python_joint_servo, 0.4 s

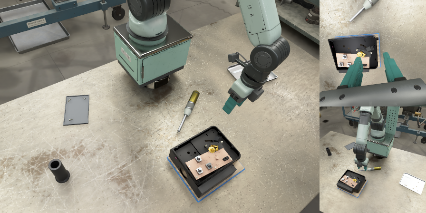R joints -5 31 2 108 -5 46 6, 441 14 233, -8 -5 -100, -7 100 -5, 46. Camera 662 -489 829, -46 40 -80, 57 82 8
arm.servo_j([-0.091, 0.541, 0.036, 1.881, -0.081, 0.808, 0.111])
arm.gripper.move(0.046)

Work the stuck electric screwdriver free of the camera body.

arm.servo_j([-0.063, 0.529, 0.092, 1.907, -0.149, 0.788, -0.087])
